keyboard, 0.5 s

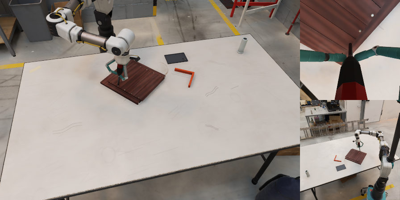R -172 915 971, -21 97 12, -52 -1 -86, 18, tips 0 -14 166, 14 8 166, -14 8 166. Base. Camera 1783, 1 76 66, 100 -1 0

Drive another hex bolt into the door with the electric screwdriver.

> a11 f1 w7 k5 l7 x14
